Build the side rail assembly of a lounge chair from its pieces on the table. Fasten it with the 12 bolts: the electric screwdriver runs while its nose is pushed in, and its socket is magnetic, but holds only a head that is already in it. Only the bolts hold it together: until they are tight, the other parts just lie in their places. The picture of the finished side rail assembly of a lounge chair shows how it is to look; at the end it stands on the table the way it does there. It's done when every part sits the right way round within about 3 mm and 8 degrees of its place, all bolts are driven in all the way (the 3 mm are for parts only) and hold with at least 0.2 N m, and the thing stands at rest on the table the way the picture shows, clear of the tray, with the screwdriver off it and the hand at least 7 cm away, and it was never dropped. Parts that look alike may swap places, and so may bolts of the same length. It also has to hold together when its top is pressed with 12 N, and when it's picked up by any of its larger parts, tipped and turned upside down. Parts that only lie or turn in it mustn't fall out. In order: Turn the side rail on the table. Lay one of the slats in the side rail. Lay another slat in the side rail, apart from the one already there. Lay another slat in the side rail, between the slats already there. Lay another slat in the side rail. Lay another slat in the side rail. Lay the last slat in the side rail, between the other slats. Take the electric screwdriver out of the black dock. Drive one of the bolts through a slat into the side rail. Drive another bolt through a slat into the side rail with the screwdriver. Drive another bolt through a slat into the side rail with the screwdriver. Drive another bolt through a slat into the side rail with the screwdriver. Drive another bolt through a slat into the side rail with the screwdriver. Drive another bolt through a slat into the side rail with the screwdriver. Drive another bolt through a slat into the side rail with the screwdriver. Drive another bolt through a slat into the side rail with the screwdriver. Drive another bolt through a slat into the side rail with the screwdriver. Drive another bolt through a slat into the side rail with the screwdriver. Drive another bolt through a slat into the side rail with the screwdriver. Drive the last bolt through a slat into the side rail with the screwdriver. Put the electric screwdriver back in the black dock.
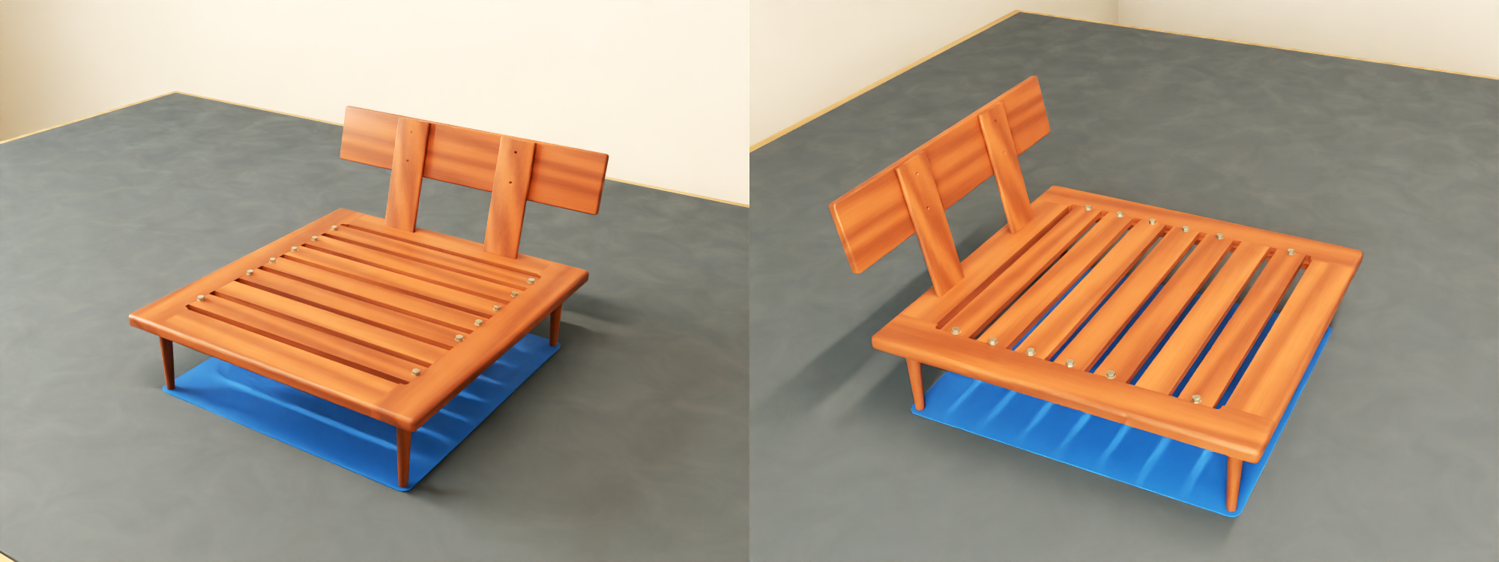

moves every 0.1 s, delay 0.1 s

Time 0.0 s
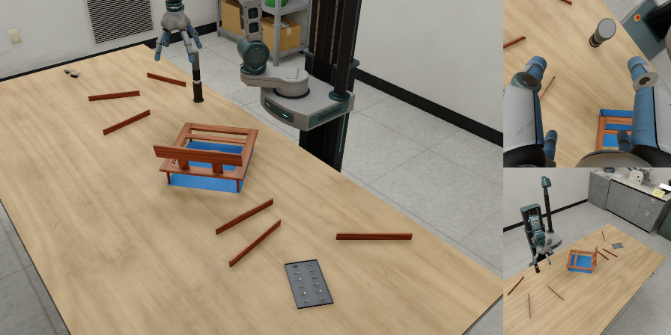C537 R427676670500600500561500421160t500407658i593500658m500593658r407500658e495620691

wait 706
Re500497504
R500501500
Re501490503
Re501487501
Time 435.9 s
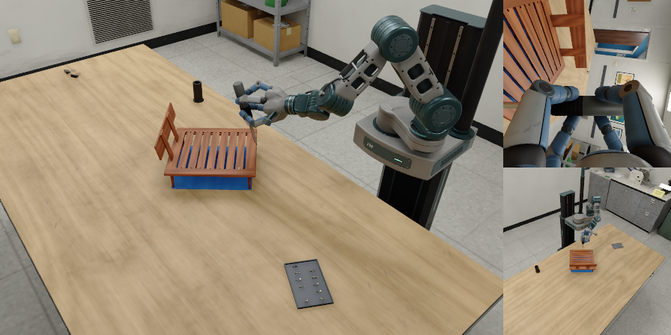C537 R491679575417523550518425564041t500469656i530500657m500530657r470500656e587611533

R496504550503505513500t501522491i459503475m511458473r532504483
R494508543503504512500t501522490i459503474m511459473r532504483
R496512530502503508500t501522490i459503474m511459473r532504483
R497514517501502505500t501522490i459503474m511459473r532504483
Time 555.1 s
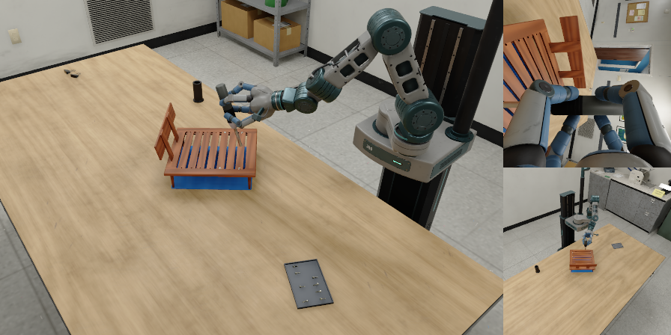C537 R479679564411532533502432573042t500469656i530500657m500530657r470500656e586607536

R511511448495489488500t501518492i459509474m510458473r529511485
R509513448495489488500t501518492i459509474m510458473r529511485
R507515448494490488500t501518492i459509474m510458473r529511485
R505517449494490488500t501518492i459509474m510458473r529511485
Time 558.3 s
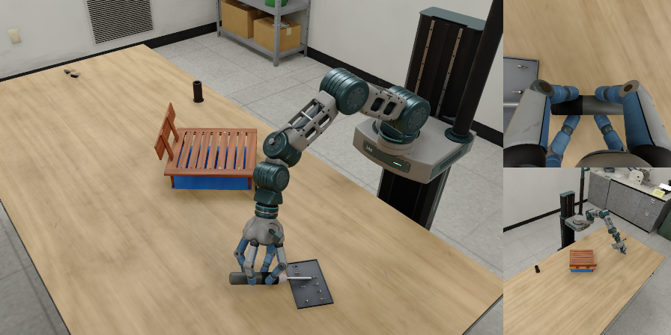C537 R501733443487586451412513546042t500469656i530500657m500530657r470500656e555636510

Rt501518492i459509474m510458473r529511485
Rt501518493i459509474m510458473r529511485
Rt501518493i459509474m510458473r529511485
Rt501518493i459509474m510458473r529511485
Rt501518493i459509474m510458473r529511485
Rt501518493i459509474m510458473r529511485
Rt501518493i459509474m510458473r529511485
Rt501518493i459509474m510458473r529511485
Rt501518493i459509474m510458473r529511485
Rt501518493i459509474m510458473r529511485
Rt501518493i459509474m510458473r529511485
Rt501518493i459509474m510458473r529511485
Rt501518493i459509474m510458473r529511485
Rt501518493i459509474m510458473r529511485
Rt501518493i459509474m510458473r529511485
Rt501518493i459509474m510458473r529511485
Rt501518493i459509474m510458473r529511485
Rt501518493i459509474m510458473r529511485
Rt501518493i459509474m510458473r529511485
Rt501518493i459509474m510458473r529511485
Rt501518493i459509474m510458473r529511485
Rt501518493i459509474m510458473r529511485
R501499501t501518493i459509474m510458473r529511485
R502499501t501518493i459509474m510458473r529511485
R502499501t501518493i459509474m510458473r529511485
R502499501t501518493i459509474m510458473r529511485
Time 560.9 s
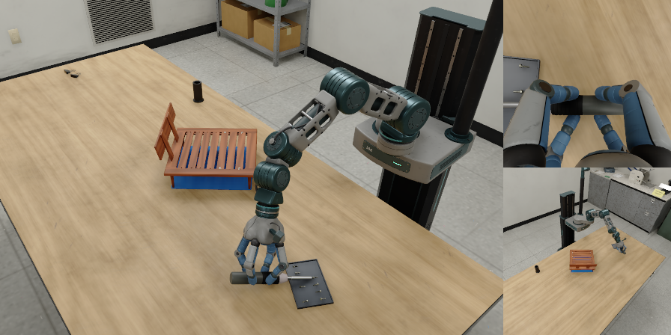C537 R501733443487586451412513546042t500469656i530500657m500530657r470500656e556635510

R502499501t501518493i459509474m510458473r529511485
R502499501t501518492i459509474m510458472r529510485
R502499501t501518492i459509474m510458472r529510485
R503499500t501518493i459509474m510458473r529510485
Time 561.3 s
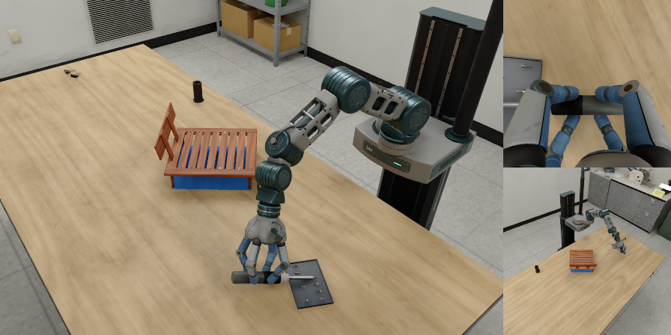C537 R502733443487586451412513546042t500469656i530500657m500530657r470500656e556635510

R504499500t501518493i459509474m510458473r529510485
R505499501t501518493i459509474m510458473r529510485
R505500502t501518493i459509474m510458473r529510485
R506500501t501518493i459509474m510458473r529510485
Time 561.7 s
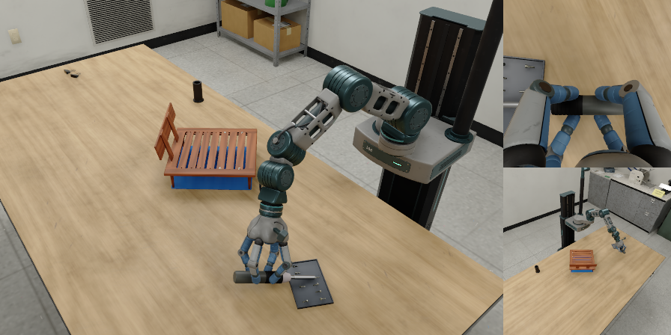C537 R504733444487586451412513546042t500469656i530500657m500530657r470500656e558633510

R505500501t501518492i459509474m510458472r529510485
R503500501t501518492i459509474m510458472r529510485
R502500501t501518493i459509474m510458473r529510485
Rt501518493i459509474m510458473r529510485
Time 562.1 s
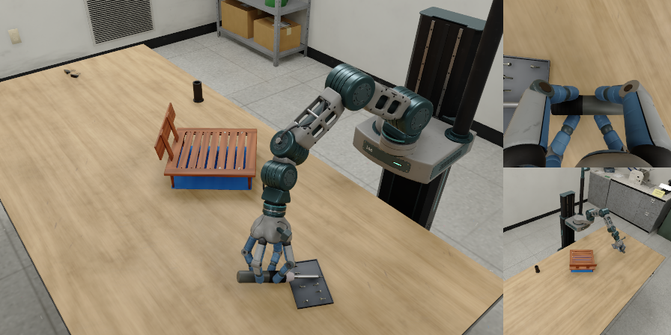C537 R505733444487586451412513546042t500469656i530500657m500530657r470500656e558633510

R502499500503501502500t501518493i459509474m510458473r529510485
R501499499506502502500t501518493i459509474m510458473r529510485
R501500499499499501500t501518493i459509474m510458473r529510485
R500501501490497499500t501518493i459509474m510458473r529510485
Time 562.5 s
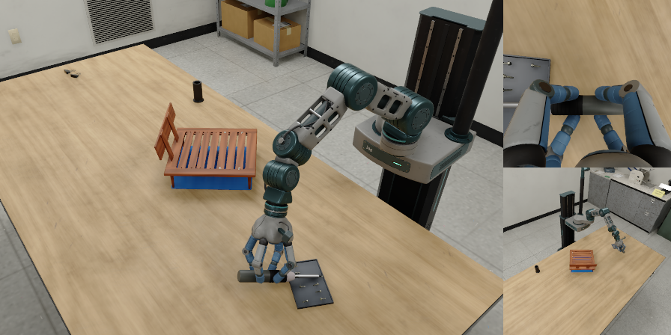C537 R506733444486588455413510548042t500469656i530500657m500530657r470500656e560632508

Rt501518493i459509474m510458473r529510485
R500499501499500501500t501518492i459509474m510458472r529510485
R500497499503501502500t501518492i459509474m510458472r529510485
R499496500t501518493i459509474m510458473r529510485
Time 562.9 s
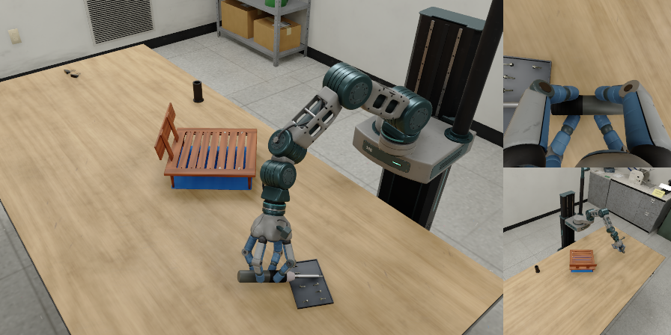C537 R506733444488585448412515545042t500469656i530500657m500530657r470500656e557633511

R499495501t501518493i459509474m510458473r529510485
R500494501t501518493i459509474m510458473r529510485
R500493500t501518492i459509474m510458472r529510485
R499493500t501518492i459509474m510458472r529510485
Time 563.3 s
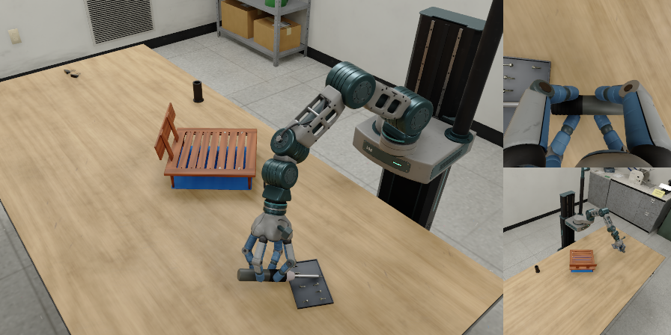C537 R506731444487585450412513546042t500469656i530500657m500530657r470500656e559631511

Rt501518492i459509474m510458472r529510485
Rt501518493i459509474m510458473r529510485
Rt501518493i459509474m510458473r529510485
Rt501518493i459509474m510458473r529510485
Rt501518492i459509474m510458472r529510485
Rt501519492i459509474m510458472r529510485
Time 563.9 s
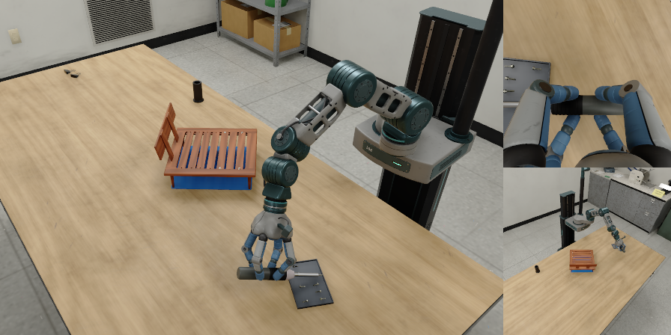C537 R506730444486585450412513546042t500469656i530500657m500530657r470500656e559631511

Rt501519492i459509474m510458472r529510485
Rt501518493i459509474m510458473r529510485
Rt501518492i459509474m510458473r529510485
Rt501519492i459509474m510458473r529510485
Rt501519492i459509474m510458472r529510485
Rt501519492i459509474m510458472r529510485
Rt501518492i459509474m510458472r529510485
Rt501518492i459509474m510458473r529510485
Rt501519492i459509474m510458473r529510485
Rt501518493i459509474m510458473r529510485
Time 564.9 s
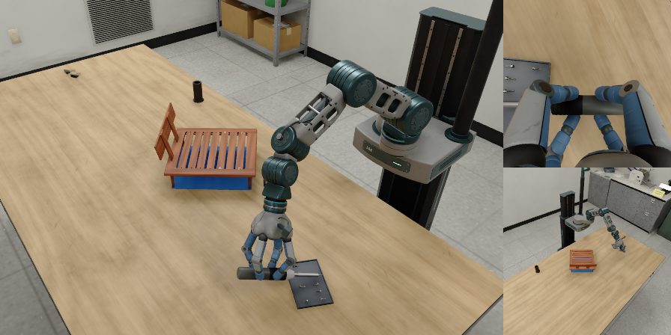C537 R505730444486585450412513546042t500469656i530500657m500530657r470500656e559631511

Rt501518493i459509474m510458473r529510485
Rt501518492i459509474m510458472r529510485
Rt501519492i459509474m510458473r529510485
Rt501519492i459509474m510458473r529510485
Rt501519492i459509474m510458473r529510485
Rt501519492i459509474m510458472r529510485
Rt501519492i459509474m510458472r529510485
Rt501519492i459509474m510458473r529510485
Rt501519492i459509474m510458473r529510485
Rt501519492i459509474m510458473r529510485
Rt501519492i459509474m510458473r529510485
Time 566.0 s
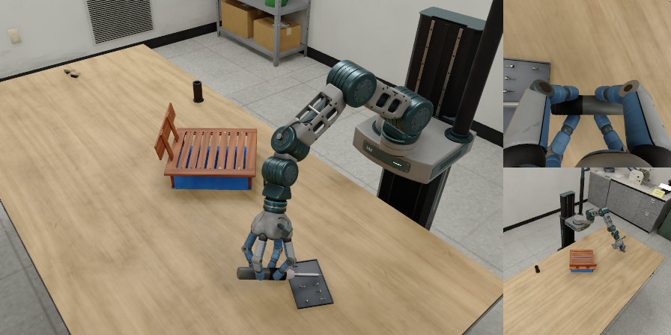C537 R505730444486585450412513546042t500469656i530500657m500530657r470500656e559631511

Rt501519492i459509474m510458473r529510485
Rt501519492i459509474m510458473r529510485
R500493501t501519492i459509474m510458473r529510485
R500486501501500499500t501519492i459509474m510458473r529510485
R499485508506500498500t501519492i459509474m510458473r529510485
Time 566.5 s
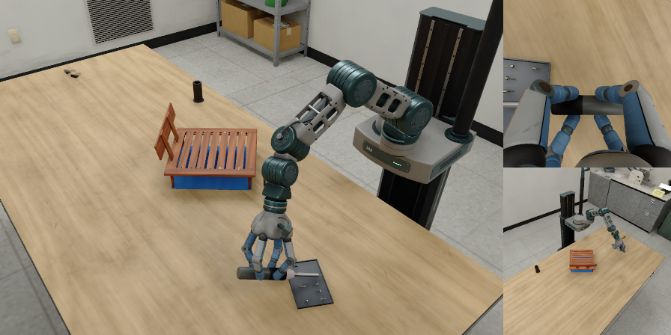C537 R506730444486585450412513546042t500469656i530500657m500530657r470500656e559630511

R499489519514499497500t501519492i459509474m510458473r529510485
R500497530521500495500t501519492i459509474m510458473r529510485
R501505538526502494500t501519492i459509474m510458473r529510485
R504511538526504493500t501519492i459509474m510458473r529510485
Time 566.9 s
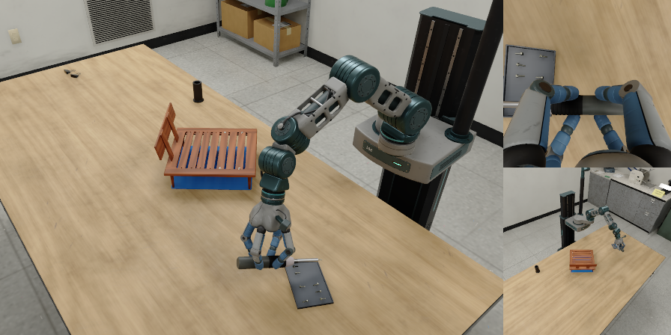C537 R505726454491595470413507548042t500469656i530500657m500530657r470500656e561628510

R507514534523505492500t501519492i459509474m510458473r529510485
R507517525516504494500t501519492i459509474m510458473r529510485
R504520515510503496500t501519492i459509474m510458473r529510485
R502519507t501519492i459509474m510458473r529510485
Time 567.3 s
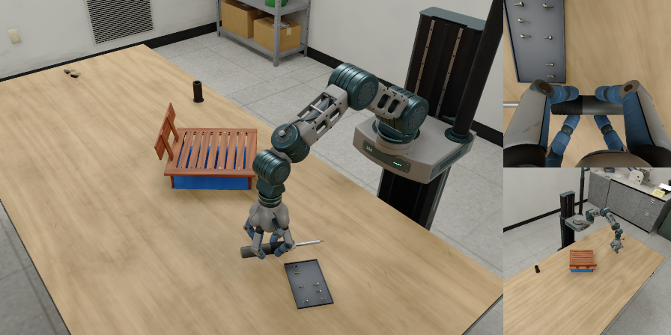C537 R508733467499600497416501554042t500469656i530500657m500530657r470500656e558633506

R501515502t501519492i459509474m510458473r529510485
R501508500t501519492i459509474m510458473r529510485
Rt501519492i459509474m510458473r529510485
Rt501519492i459509474m510458473r529510485
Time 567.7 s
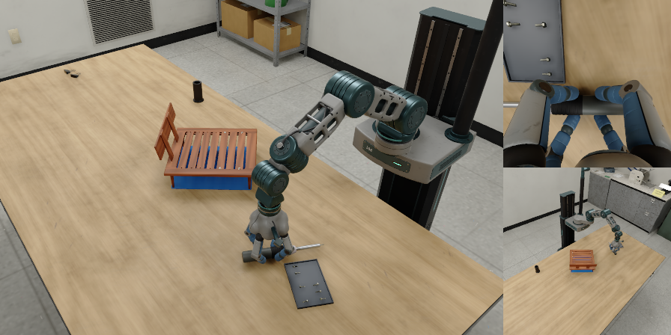C537 R508738468500600500416501555042t500469656i530500657m500530657r470500656e557635505

R500499500t501519492i459509474m510458473r529510485
Rt501519492i459509474m510458473r529510485
Rt501519492i459509474m510458473r529510485
Rt501519492i459509474m510458473r529510485
R501500501t501519492i459509474m510458473r529510485
R501501500t501519492i459509474m510458473r529510485
R500501500t501519492i459509474m510458473r529510485
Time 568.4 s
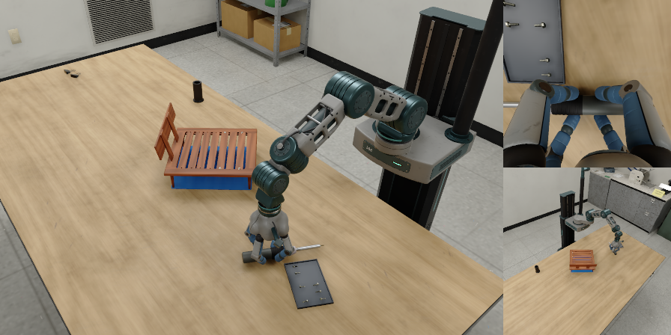C537 R508739468500600500416500555042t500469656i530500657m500530657r470500656e557635504

R500501500t501519492i459509474m510458473r529510485
R500501501t501519492i459509474m510458473r529510485
R500501501t501519492i459509474m510458473r529510485
R500501501t501519492i459509474m510458473r529510485
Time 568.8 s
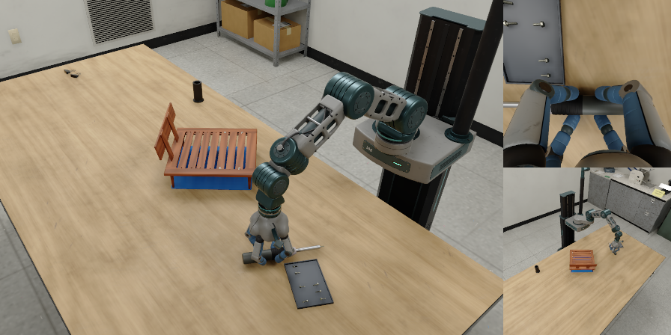C537 R508740468500600500416500555042t500469656i530500657m500530657r470500656e557636504

Rt501519492i459509474m510458473r529510485
R500499500t501519492i459509474m510458473r529510485
Rt501519492i459509474m510458473r529510485
Rt501519492i459509474m510458473r529510485
Rt501519492i459509474m510458473r529510485
Rt501519492i459509474m510458473r529510485
